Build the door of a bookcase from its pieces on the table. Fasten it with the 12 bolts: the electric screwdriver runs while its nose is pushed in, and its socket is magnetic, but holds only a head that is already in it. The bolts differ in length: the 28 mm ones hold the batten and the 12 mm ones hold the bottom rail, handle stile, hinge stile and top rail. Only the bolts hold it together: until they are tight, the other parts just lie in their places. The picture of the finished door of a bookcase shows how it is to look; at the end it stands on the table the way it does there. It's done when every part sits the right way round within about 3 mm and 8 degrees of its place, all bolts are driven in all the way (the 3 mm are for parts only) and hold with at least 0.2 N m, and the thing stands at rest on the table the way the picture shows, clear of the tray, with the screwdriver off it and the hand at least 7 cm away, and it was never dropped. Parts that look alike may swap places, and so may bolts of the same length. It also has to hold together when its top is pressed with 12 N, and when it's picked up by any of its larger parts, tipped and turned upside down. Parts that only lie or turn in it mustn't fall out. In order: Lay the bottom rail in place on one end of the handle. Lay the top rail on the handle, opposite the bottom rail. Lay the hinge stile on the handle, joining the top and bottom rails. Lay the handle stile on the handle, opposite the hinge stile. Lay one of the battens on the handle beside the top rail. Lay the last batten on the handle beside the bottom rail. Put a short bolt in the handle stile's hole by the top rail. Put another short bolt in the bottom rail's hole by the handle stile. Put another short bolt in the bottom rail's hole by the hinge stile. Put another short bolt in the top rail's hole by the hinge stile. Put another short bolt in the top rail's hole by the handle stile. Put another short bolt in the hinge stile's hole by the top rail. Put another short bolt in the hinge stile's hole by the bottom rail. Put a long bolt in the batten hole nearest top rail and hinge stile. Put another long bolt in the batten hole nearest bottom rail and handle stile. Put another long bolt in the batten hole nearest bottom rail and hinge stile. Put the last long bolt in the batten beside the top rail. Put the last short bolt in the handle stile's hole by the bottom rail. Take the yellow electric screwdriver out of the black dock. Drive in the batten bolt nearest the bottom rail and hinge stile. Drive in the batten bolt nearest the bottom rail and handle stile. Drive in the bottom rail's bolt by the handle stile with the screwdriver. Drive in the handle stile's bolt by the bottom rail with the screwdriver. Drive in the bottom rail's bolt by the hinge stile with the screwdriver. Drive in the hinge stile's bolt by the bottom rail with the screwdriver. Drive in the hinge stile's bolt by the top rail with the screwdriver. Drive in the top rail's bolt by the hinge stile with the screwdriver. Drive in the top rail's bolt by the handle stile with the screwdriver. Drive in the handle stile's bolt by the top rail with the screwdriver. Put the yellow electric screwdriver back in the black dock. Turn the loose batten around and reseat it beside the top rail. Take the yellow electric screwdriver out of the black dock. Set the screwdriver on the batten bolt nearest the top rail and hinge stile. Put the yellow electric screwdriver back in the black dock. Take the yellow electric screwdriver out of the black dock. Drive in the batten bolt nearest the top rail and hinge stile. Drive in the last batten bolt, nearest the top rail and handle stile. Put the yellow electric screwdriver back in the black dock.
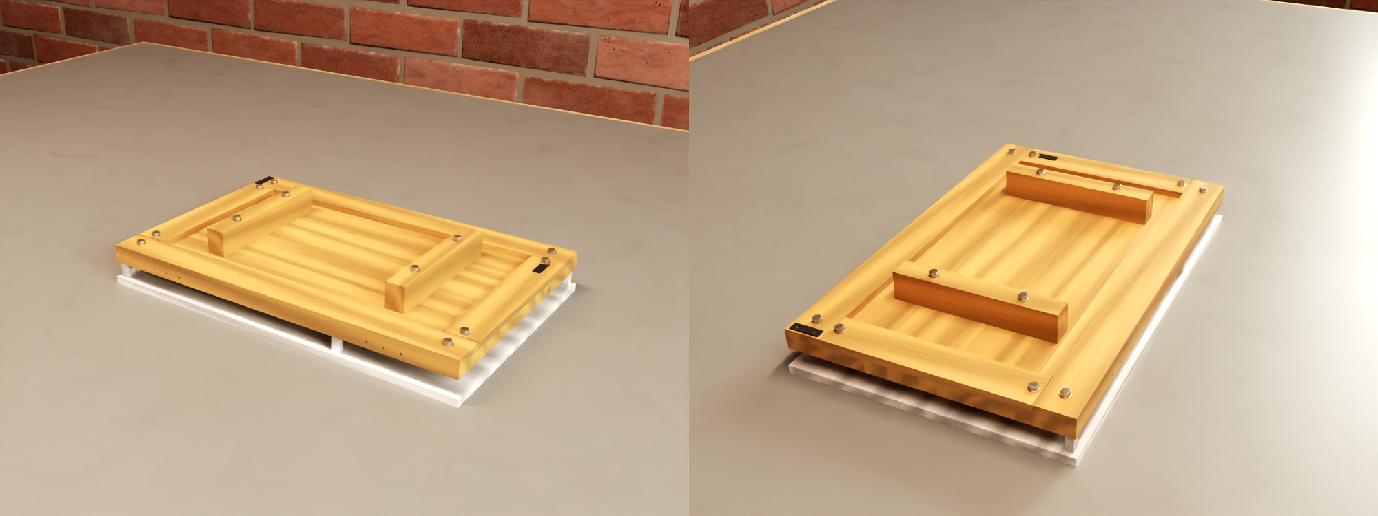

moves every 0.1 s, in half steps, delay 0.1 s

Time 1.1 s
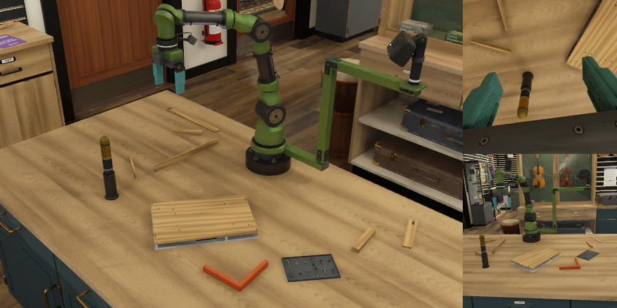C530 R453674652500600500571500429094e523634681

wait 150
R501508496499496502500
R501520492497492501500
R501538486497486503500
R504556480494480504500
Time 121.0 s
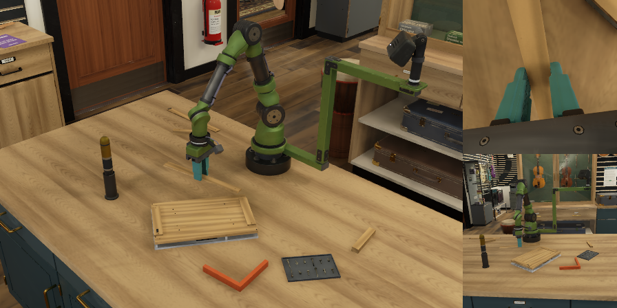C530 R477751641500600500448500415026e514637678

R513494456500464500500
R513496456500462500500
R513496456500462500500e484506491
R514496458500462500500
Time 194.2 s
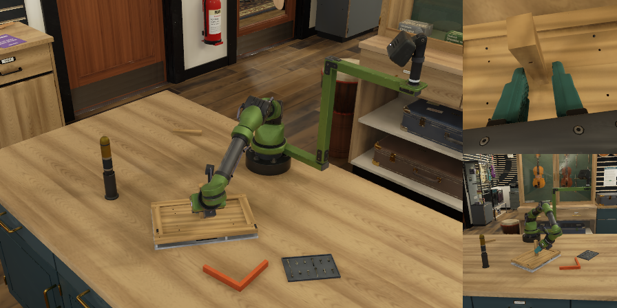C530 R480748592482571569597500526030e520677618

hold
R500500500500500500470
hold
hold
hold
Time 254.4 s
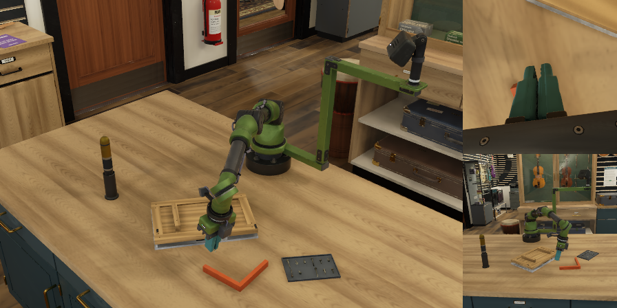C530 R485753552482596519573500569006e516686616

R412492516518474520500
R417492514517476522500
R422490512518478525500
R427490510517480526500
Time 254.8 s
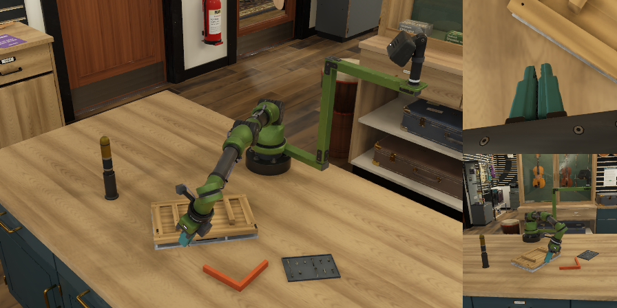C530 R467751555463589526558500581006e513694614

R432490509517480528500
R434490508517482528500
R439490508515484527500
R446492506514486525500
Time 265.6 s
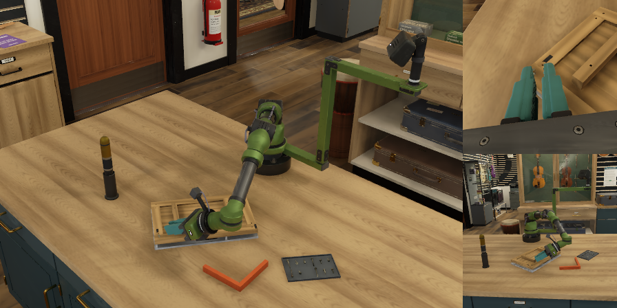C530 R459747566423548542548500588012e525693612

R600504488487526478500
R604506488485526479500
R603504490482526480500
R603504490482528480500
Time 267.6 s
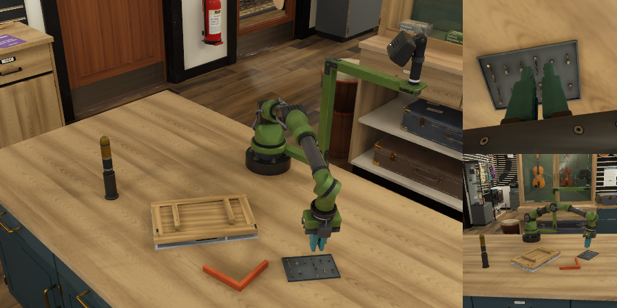C530 R563752549498599515599500512012e548681615

R514518501
hold
hold
hold
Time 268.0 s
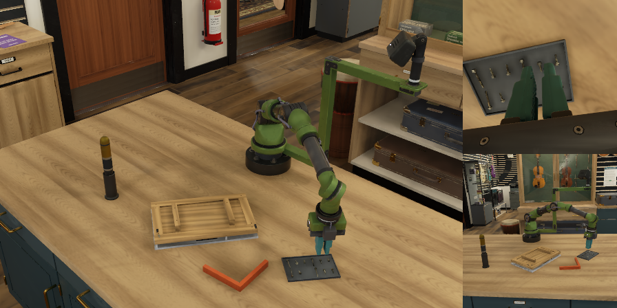C530 R566754549499599512600500509012e549680616

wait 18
R499506502
R500514506
R497524512498500499500
R497532514
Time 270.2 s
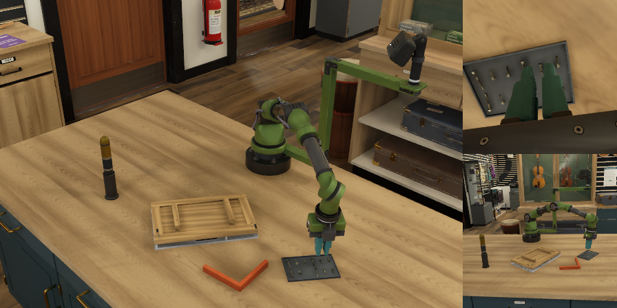C530 R566756550499599512600500509012e549680616

R498530510
R500524506500498500500
R501518503
R502514501
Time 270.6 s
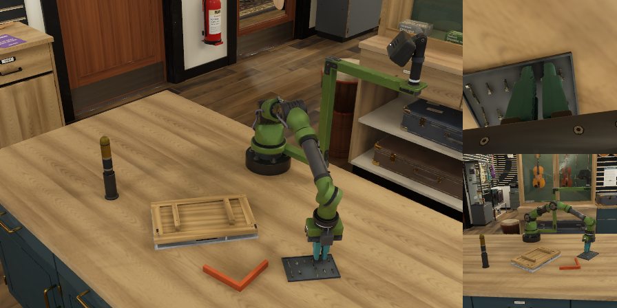C530 R566762552499599512600500510012e548679616

hold
R500502500
R500502500500500500488
hold
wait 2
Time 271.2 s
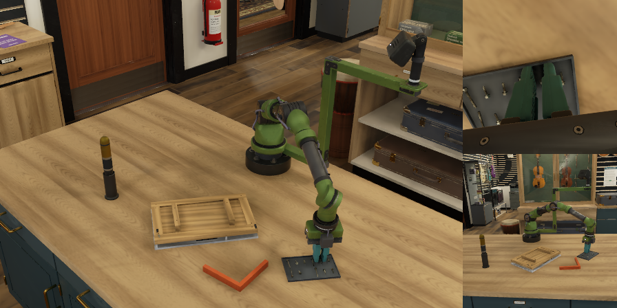C530 R566763552499599512600500510012e548680616

hold
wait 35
R502500501
R502496501
R500490500
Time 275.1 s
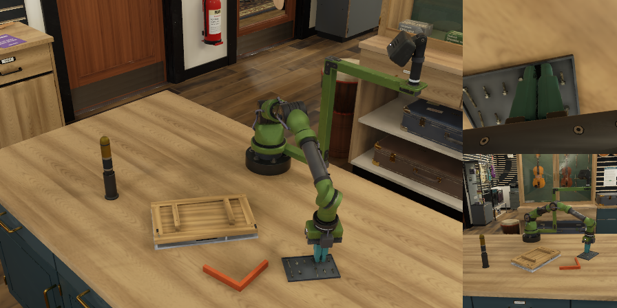C530 R566763552499599512599500510006e548680616

R497482501
R492478503504498501500
R484478509508492501500
R473480513512488503500
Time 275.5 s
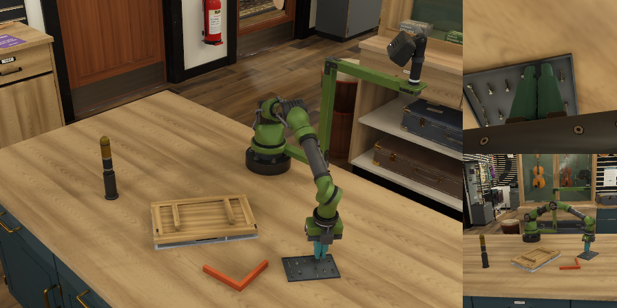C530 R565760553499599513599500511006e548678617

R462482519517482505500
R451488526524478505500
R445490530526476506500
R442490531524476510500
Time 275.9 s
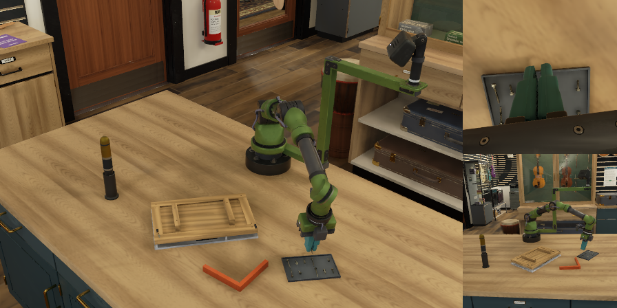C530 R558756557494597524597500523006e546679616

R443488529523474512500
R441488528525474512500
R442488526525474512500
R442488526525474514500
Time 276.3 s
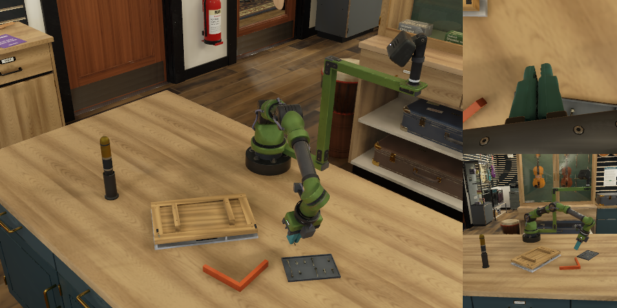C530 R545754563481590539591501541006e545682615

R441488528523474513500
R439488527522474515500
R438486525521474517500
R439486523520474519500
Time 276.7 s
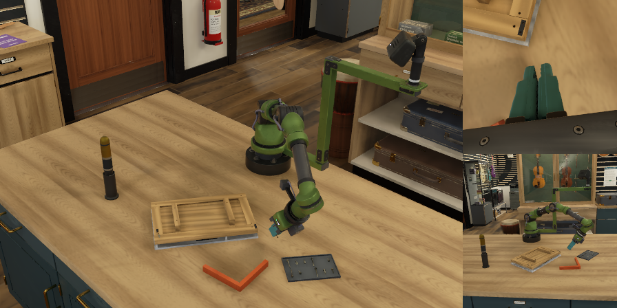C530 R532751569464580548581502558006e545682615

R439486523519476518500
R442488522519476518500
R444488521516476519500
R452488517514478519500
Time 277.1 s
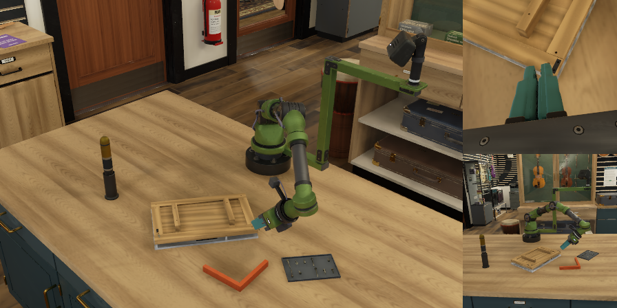C530 R519748574445566550569502573006e547679616

R460490514511482515500
R475492509507490509500e494490504
R490496504503496503500
hold
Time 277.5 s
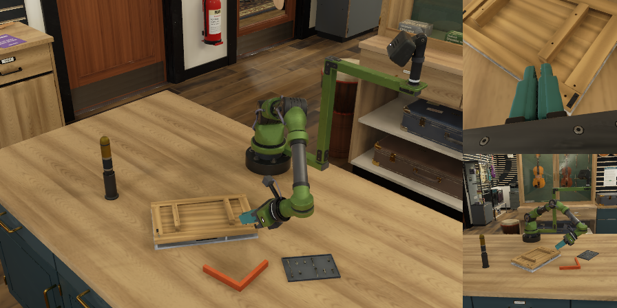C530 R510746577432556547558503581006e547676618

hold
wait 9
R501500503
R505502509
R512506518
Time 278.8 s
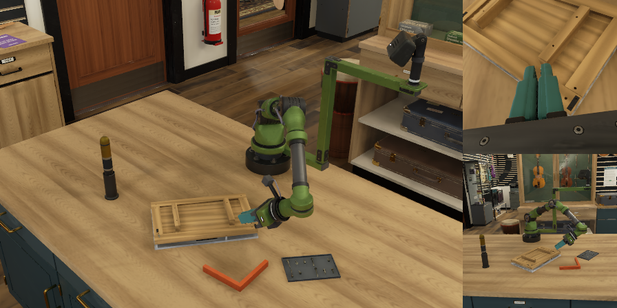C530 R510746577431555548558502581006e547676618

R519508527e492480510
R522510530
R519516529
R515520521
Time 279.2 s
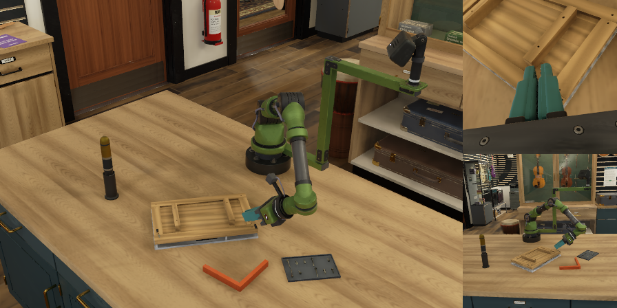C530 R514748583431555547558502581006e546673619

R508520512
R505516504
R502510501
R500506500
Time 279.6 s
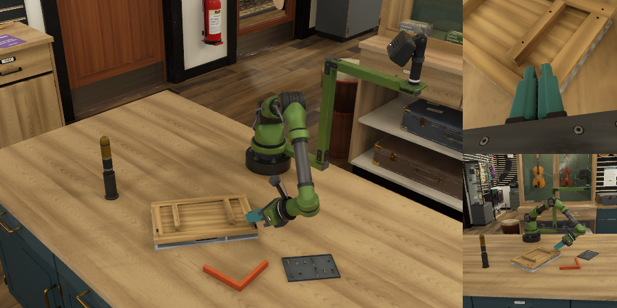C530 R516752586431555548558502581006e547673619

hold
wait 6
R497502501
hold
R497504503
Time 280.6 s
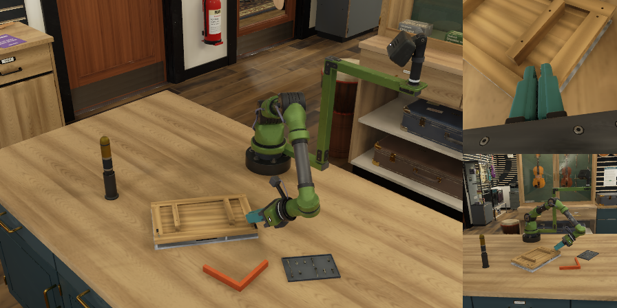C530 R516752586431555547558502581006e547673619

R494504504
hold
R494504504
R494504504501500503500
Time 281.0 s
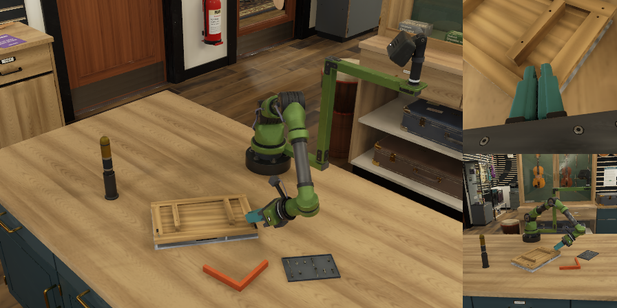C530 R516752586432556547558503581006e546672619

R494504504503500503500
hold
hold
hold
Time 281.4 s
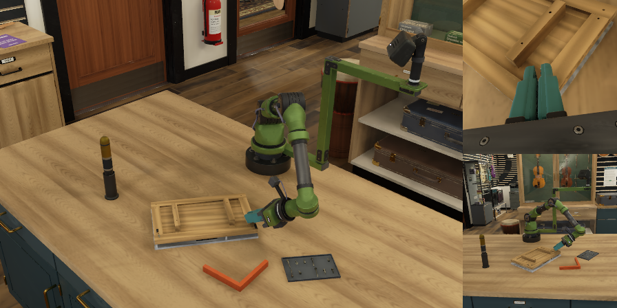C530 R515752586431554548558502581006e547673619

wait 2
R498502499504500506500
R501500498512500518500e517536485
R501500498519500527500e524556477
R503500497520500532500e529564477
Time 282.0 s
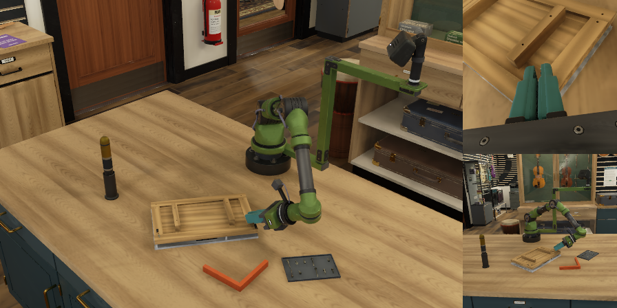C530 R515752586427545551558502581006e548676618

R503500497520500532500e529568481
R504502495520500530500e532570485
R503502497516500524500
R503502499
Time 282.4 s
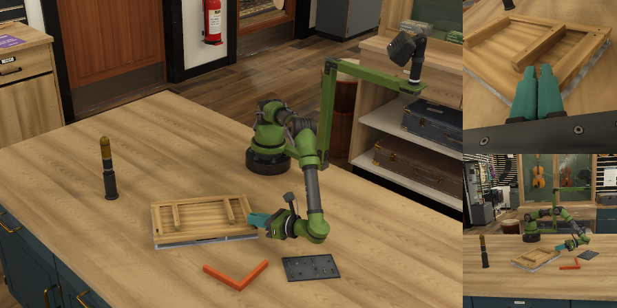C530 R517752585420520556558503582006e555691614

hold
hold
hold
hold
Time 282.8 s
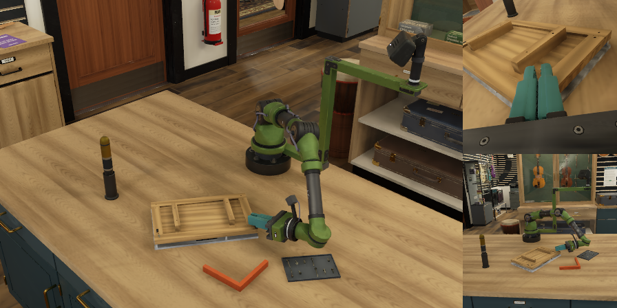C530 R517752585419517556557503582006e557694613

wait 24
R500500500500500500514
R500500500500500500506
hold
hold
hold
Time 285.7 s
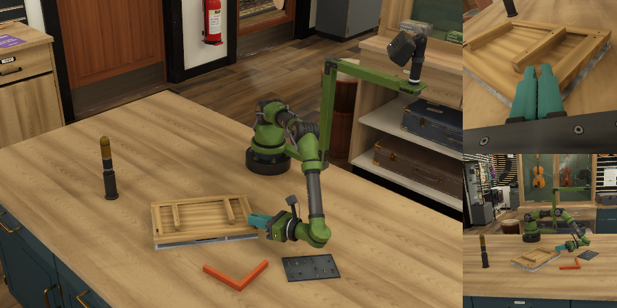C530 R517752585419517556557503582006e557694613

hold
hold
R501496498e492498499
R501492498
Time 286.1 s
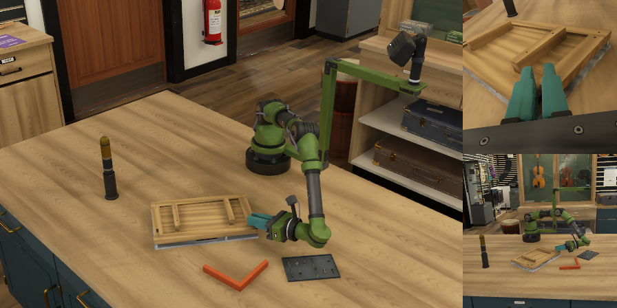C530 R517752585419517556557503582012e557694613

R503486497
R506482496e499490502
R506484496
R503490499
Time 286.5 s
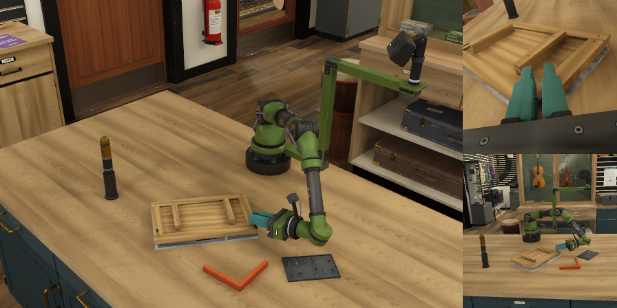C530 R517750584419517556557503582012e556693613

R505490498496500499500
R508490497491502494500
R512490492486506488500
R517492490481508484500
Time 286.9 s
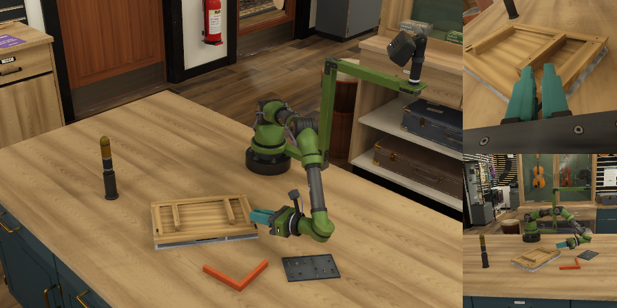C530 R519747584420520556558504581012e556690614

R523498486475508481500
R526504483471510480500
R532506478472512478500
R535510477472512478500e470486499
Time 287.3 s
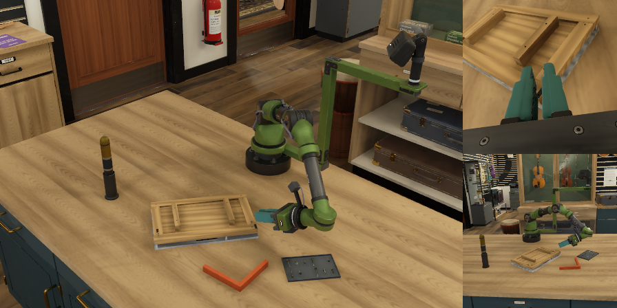C530 R523747581427540556564510576012e551685615

R536514474471512480500
R539516473471514480500
R542518471472514478500
R542518470472514478500
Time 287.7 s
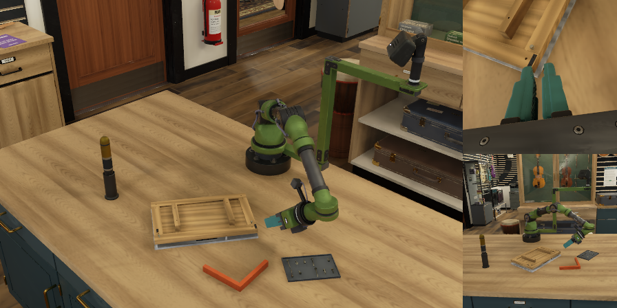C530 R531749575440562551573515567012e546683615

R546514467471516480500
R548512467472516478500
R546510465474516479500
R549508464474518479500
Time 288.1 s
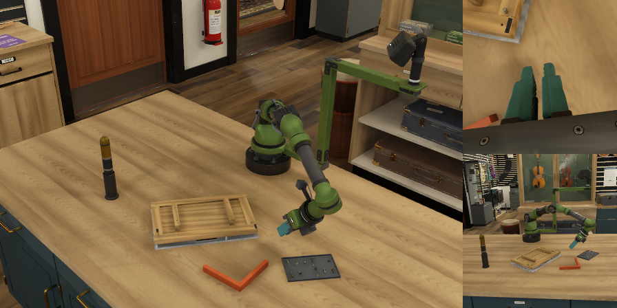C530 R541753568457580542582515555012e542682614

R550506462474518479500
R550506462474520479500
R551506460477520478500
R551504458477520478500
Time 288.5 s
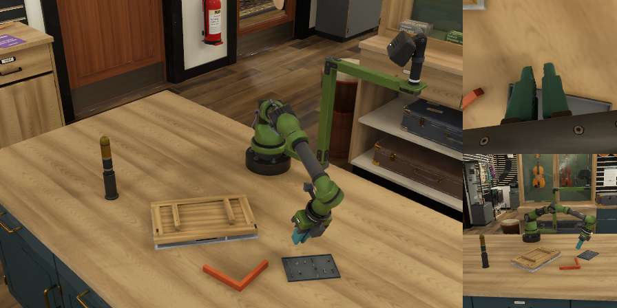C530 R552754560475592530591511540012e540683614

R551502458477520478500
R551500458477520476500
R550494455479522477500
R548488457481522477500
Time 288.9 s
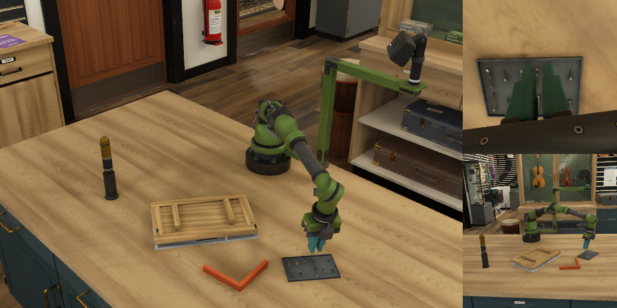C530 R563755551495599516597501525012e539684613

R541488462484518481500
R532492470486514486500
R522502483491510490500
R509512493494504493500
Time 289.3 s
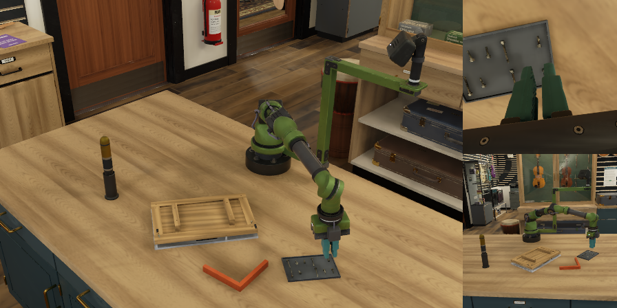C530 R572753543510599504599489512012e539685613

R503512497
hold
R500500500500500500500
hold
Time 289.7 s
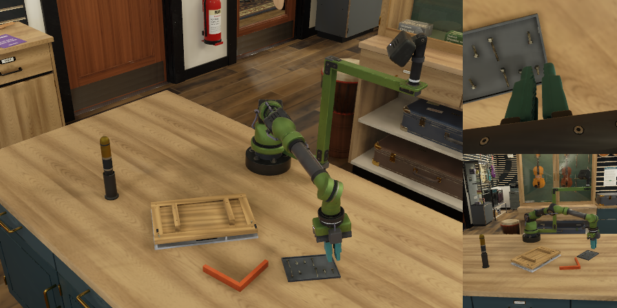C530 R573754542513599501599487510012e537685613

R500500500
hold
hold
hold
